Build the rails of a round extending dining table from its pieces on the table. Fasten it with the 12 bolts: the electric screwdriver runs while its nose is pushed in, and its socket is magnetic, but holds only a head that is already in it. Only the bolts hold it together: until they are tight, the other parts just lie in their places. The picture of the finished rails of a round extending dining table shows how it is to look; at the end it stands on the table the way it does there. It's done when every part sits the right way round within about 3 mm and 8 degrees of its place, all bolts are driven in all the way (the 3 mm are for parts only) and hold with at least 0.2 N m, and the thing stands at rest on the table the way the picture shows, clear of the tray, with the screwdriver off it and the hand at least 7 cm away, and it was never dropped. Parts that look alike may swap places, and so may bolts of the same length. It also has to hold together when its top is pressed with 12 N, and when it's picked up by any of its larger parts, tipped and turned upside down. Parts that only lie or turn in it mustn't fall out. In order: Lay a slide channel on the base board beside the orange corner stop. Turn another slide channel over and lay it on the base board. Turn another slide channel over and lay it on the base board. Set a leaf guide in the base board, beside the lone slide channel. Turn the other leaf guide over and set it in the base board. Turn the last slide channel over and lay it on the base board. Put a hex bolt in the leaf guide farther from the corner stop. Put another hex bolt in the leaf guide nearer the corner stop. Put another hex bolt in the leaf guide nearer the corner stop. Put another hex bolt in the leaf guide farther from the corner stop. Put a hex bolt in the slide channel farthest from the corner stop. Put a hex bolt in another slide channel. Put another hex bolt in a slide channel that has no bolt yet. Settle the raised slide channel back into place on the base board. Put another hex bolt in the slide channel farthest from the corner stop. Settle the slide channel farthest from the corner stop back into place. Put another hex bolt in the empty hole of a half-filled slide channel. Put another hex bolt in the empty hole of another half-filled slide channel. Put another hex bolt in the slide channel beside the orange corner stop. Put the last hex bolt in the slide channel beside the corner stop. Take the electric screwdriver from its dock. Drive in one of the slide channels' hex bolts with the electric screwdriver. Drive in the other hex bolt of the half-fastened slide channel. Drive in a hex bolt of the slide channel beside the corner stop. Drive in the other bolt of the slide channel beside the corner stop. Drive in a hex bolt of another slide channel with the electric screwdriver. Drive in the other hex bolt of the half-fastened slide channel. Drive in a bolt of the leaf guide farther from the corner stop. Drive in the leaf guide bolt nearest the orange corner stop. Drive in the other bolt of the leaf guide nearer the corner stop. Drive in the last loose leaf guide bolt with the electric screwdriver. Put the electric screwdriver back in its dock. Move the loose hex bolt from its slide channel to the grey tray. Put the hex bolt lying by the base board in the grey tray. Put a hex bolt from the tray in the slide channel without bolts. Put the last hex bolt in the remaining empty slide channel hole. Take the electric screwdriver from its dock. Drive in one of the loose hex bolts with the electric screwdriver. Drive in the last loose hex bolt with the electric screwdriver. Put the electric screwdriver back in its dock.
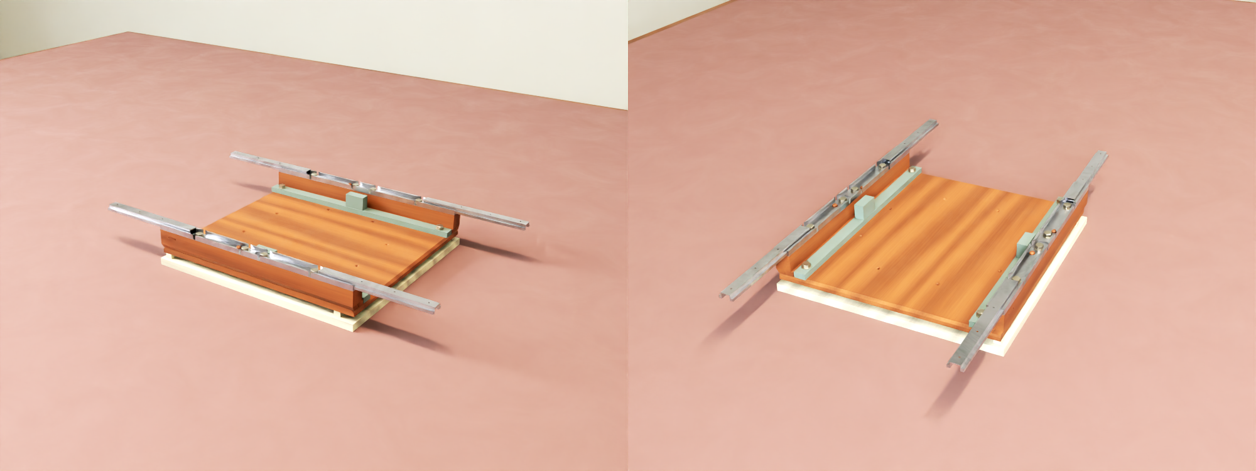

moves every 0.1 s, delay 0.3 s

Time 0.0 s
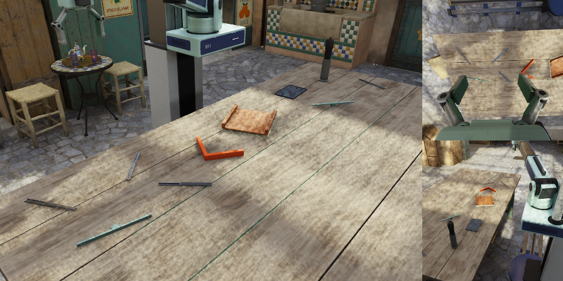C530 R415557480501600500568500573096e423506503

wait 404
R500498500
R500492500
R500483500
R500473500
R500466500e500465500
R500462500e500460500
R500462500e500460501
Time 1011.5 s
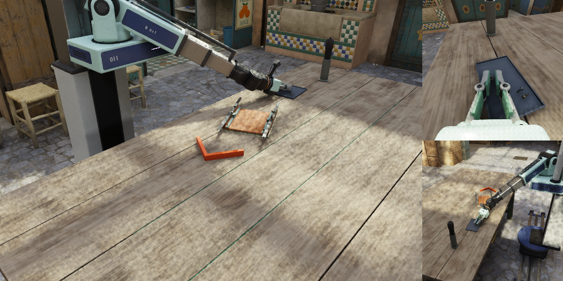C530 R588647632578534553556500417010e522617602

R499500500500496500500
R499500500500496500500
R500500500500496500500
R500500500500496500500
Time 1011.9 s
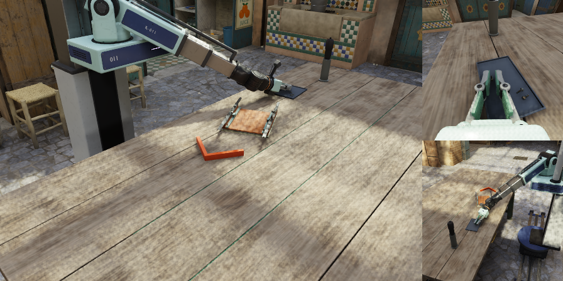C530 R588648632576534556559500420010e523617600

R500499500500496500500
R500499500500496500500
R500499500500496500500
R500499501500496500500
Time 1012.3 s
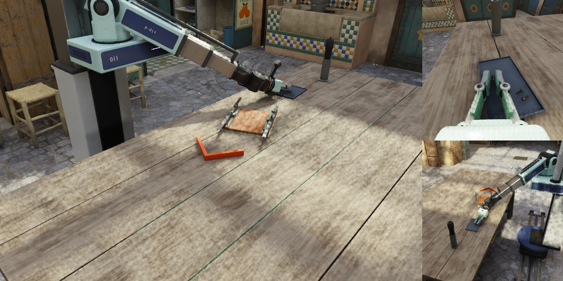C530 R588647632573534560563500423010e525617598

R500499501500496500500
hold
R500500500500497500500
hold
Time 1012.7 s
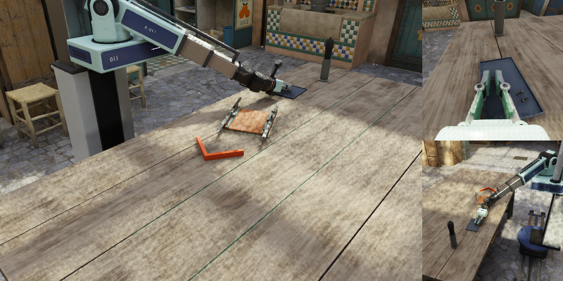C530 R588647632570534562566500425010e526617597

hold
hold
hold
hold
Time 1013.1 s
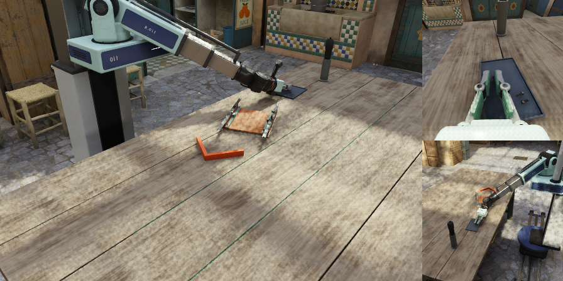C530 R588647632568534565569500427010e527617596

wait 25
R500501500500501500500
R500501500500503500500
R500502501
R500503501500503500500
R500504500
R500504500
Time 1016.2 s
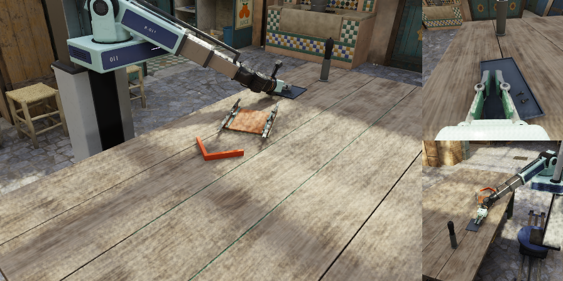C530 R588647632569534564568500426010e527617596

hold
hold
hold
hold
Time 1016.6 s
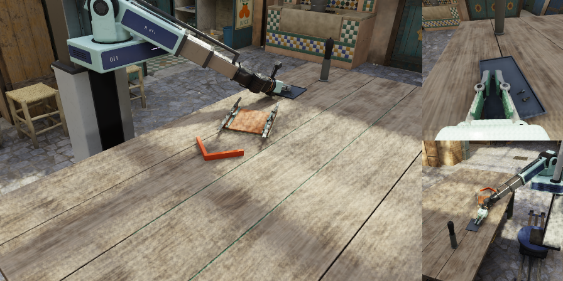C530 R588648632571534562566500425010e526618597

hold
hold
hold
hold
hold
R500500500
R501499500
R501500500
hold
R500501500
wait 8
R500500500500500500496
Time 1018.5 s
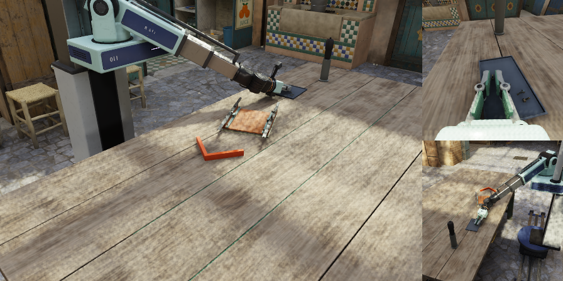C530 R588649632571534562566500425010e526618597

hold
hold
hold
hold
hold
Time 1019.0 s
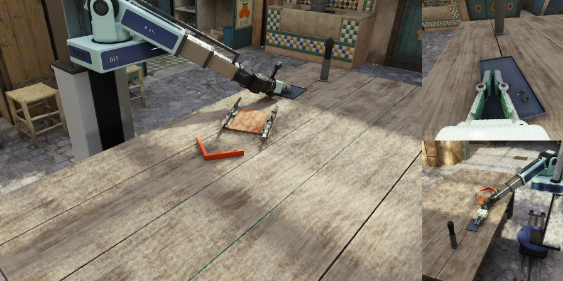C530 R588649632571534562566500425006e526618597

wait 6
R500499500
R499490500
R499478499499499501500
R496463492497498503500
R493455482495497505500
R488459466492495509500
R484470453489494512500
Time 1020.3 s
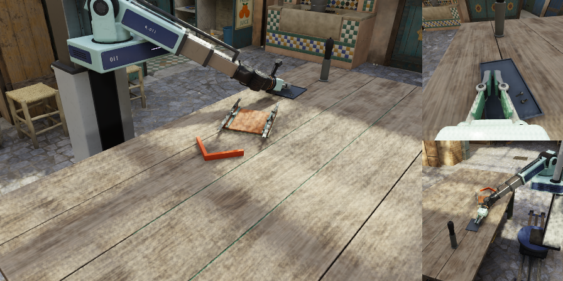C530 R588645632570534562566500425006e526616597

R481484443486492514500
R479494439485492514500
R478500437484491514500
R478502437483491514500
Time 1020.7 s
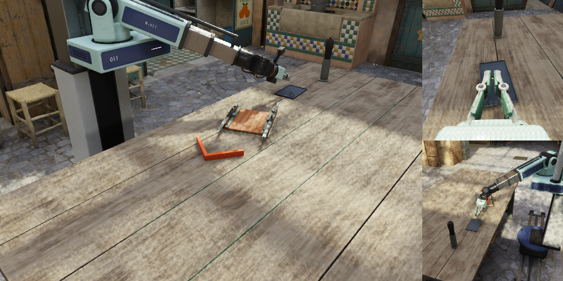C530 R584632621563547562571500429006e525599590

R479502437483491514500
R479502437482491514500
R479502437482491514500
R479502437482491513500
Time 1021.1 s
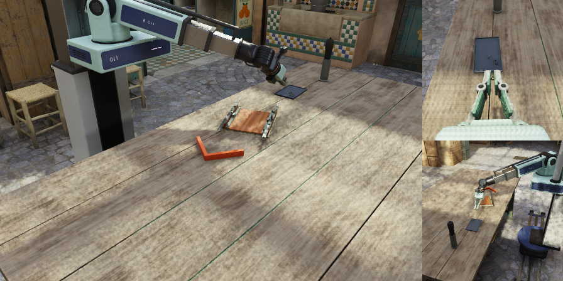C530 R577631601548566558578499437006e526588575

R480502437481491512500
R480502437481491512500
R480502437481491511500
R479501437481490511500
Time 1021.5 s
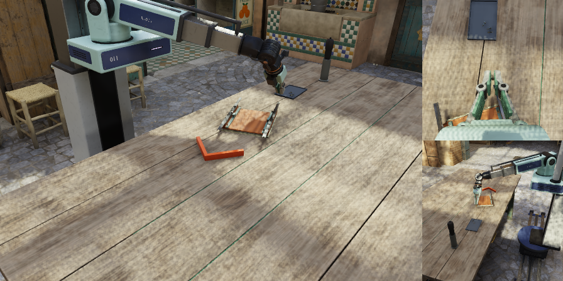C530 R569632580531583547583500445006e528580562

R479501437480490510500
R480501438480490510500
R481501442481491509500
R482501447483492508500
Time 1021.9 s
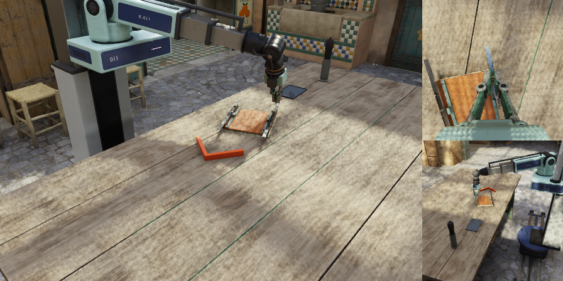C530 R562632560516594530589500454006e530575552

R484501455485493506500
R487501463487494505500
R492503473491495504500
R495504482494497502500
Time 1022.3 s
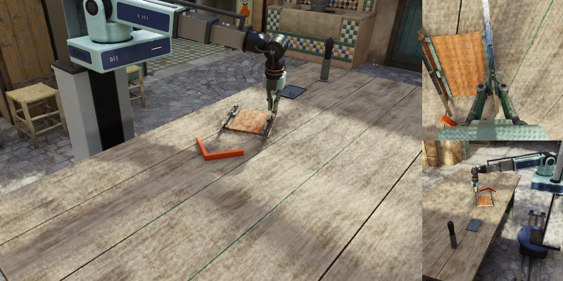C530 R556632541505599511593500463006e531572545

hold
R499502496498499500500
hold
hold
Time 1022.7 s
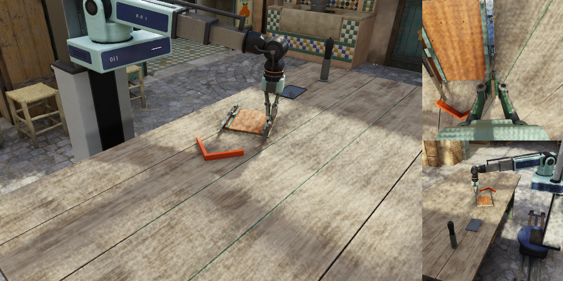C530 R553633532500600501594500467006e531572541

R500500500
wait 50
R500504500
R500509500500500501500
R500512500
R500511500
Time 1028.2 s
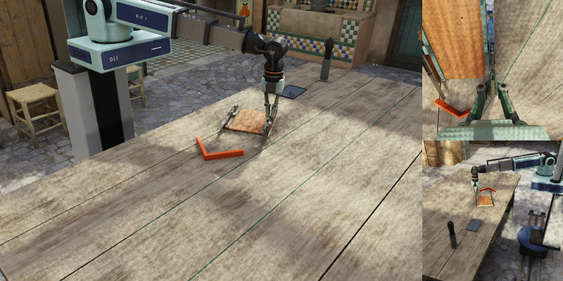C530 R553633531501600500595500468006e530573541

R500507500
hold
hold
hold
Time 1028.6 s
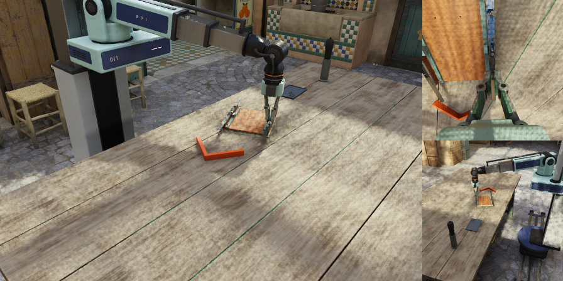C530 R553637531500600500595500468006e531575541

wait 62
R500501500
R500502500
R500503500
R500503500
hold
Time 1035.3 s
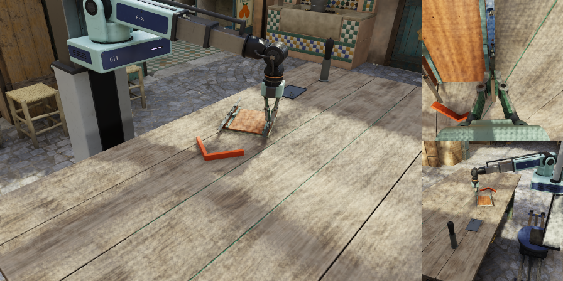C530 R553638531500600500595500468006e531576541

R500502500
R500501500
hold
hold
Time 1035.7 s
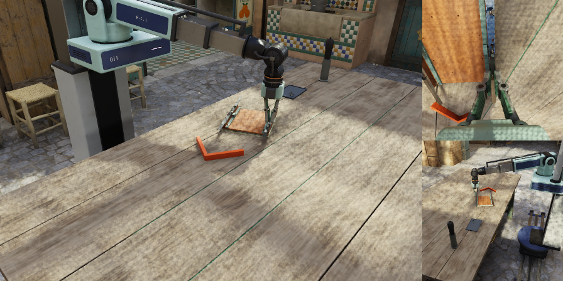C530 R553638531500600500595500468006e531577541

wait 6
R500501500
R500502500
R500504500
R500504500
R500504500
R500503500
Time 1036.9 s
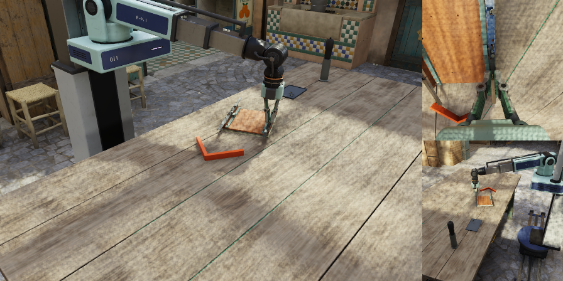C530 R553639531500600500595500468006e531577541

hold
hold
hold
hold
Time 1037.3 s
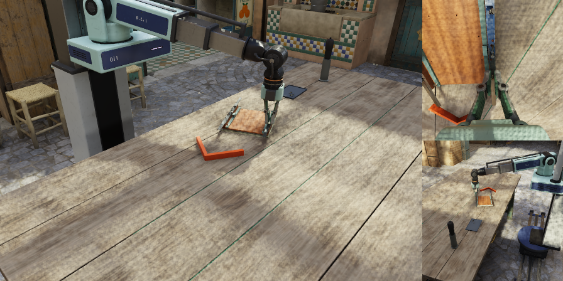C530 R553640531500600500595500468006e531578541

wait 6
R500500500500497500500
R500501500500496500500
R500502500
hold
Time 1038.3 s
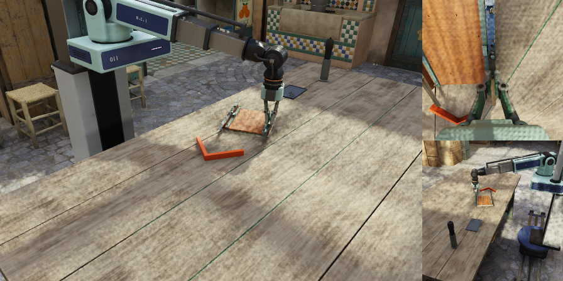C530 R553640531500600500595500468006e531579541

hold
hold
hold
hold
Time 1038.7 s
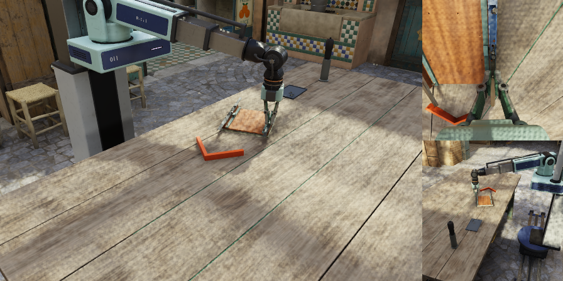C530 R553641531500600500596500471006e531579541

hold
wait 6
R500500500500500500504
hold
hold
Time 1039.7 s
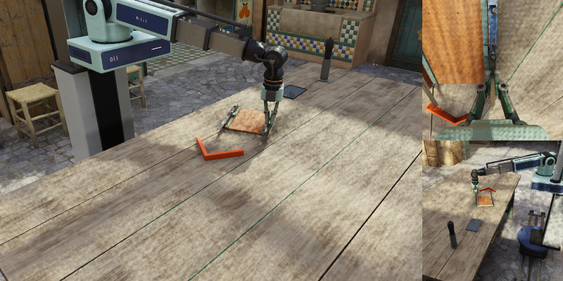C530 R553641531500600500596500471006e531579541

hold
hold
hold
hold
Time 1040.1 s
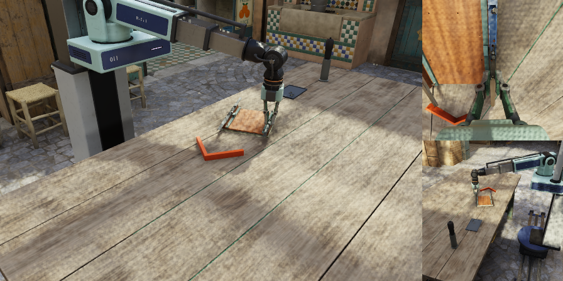C530 R553641531500600500596500471010e531579541

hold
hold
hold
hold
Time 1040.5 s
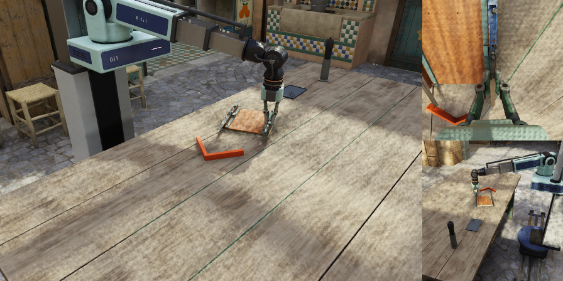C530 R553641531500600500596500471010e531579541

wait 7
R500498500
R500496500
R500494500
R500494500500500500507
hold
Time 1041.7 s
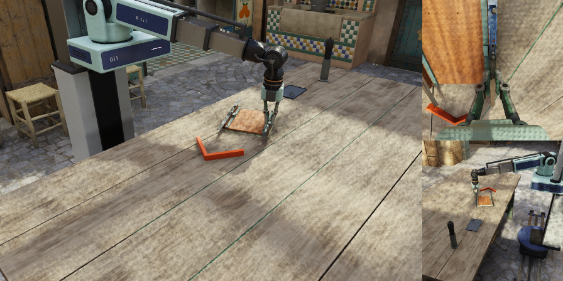C530 R553640531500600500596500471010e531579541

hold
hold
hold
hold
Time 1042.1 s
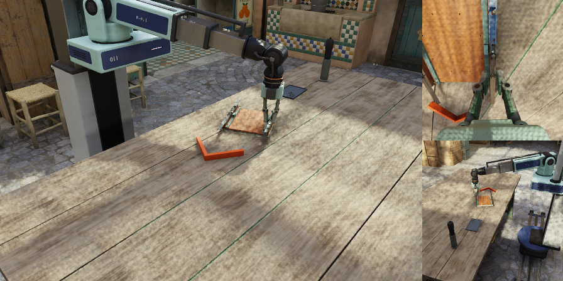C530 R553639531500600500596500471017e531577541

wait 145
R500496500500499500500
R501486502500498500500
R503480507501495500493
R507482517502489499500
R510489527503483499500
R513496533503479500504
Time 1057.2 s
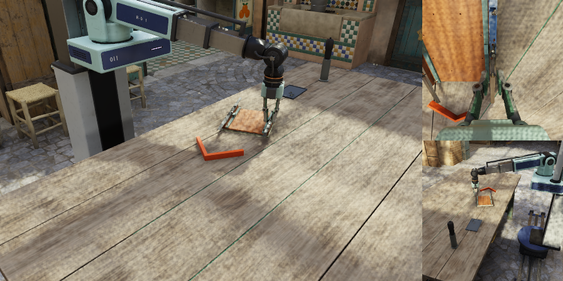C530 R553637531500600500596500472017e531574541

R514498535503477500515
R515499536504476500500
R515500536504476500483
R515500537504477501500
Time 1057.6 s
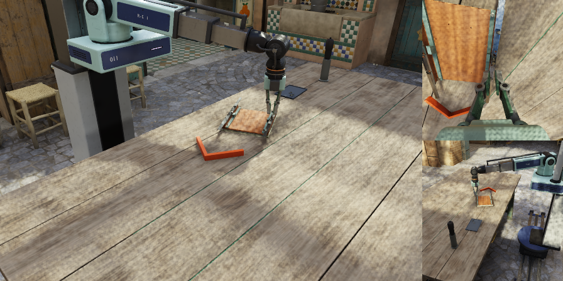C530 R556633538500600502599500487010e533572546

R515500536504477501500
R514500536504477501500
R514500536504476501500
R514500537504476501500
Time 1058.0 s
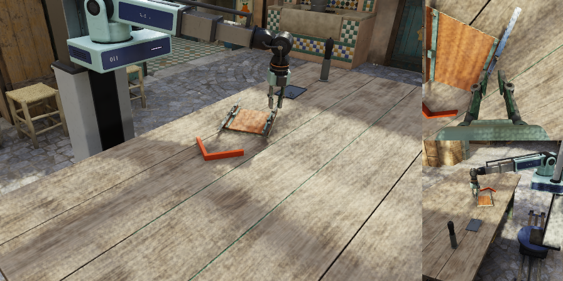C530 R560633550499600506599500515010e538572554

R514500537504477502500
R514500536504477502500
R514500535504477502500
R515500535503477502500
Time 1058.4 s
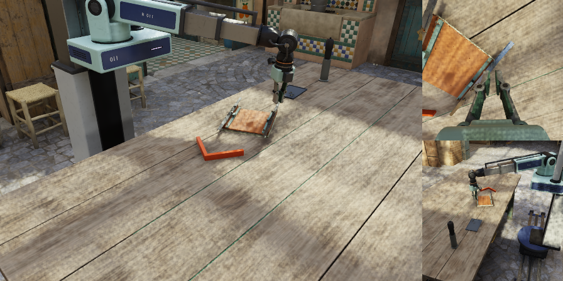C530 R565633562496599509591500541011e544572563

R515500536503476503500
R515500536503476503500
R515500536503476503500
R514500536503477503500
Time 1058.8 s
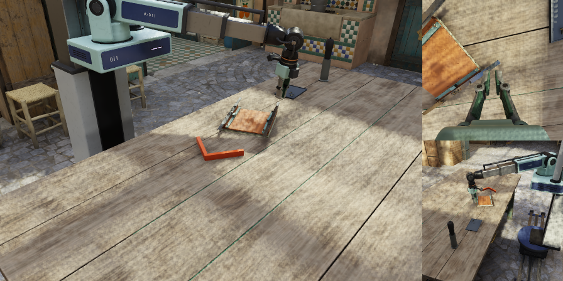C530 R570633575490599512575500566011e554573574

R514499536502477504500
R514499536502477504500
R514500535502477504500
R514500535502477503500
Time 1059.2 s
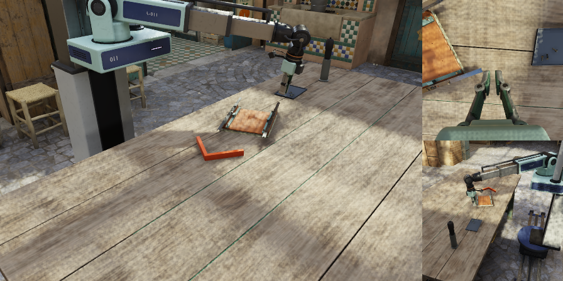C530 R575633586484598511558500582011e560573582

R514501535501477504500
R515500535501476504500
R515500535501476504500
R515500535501477504500
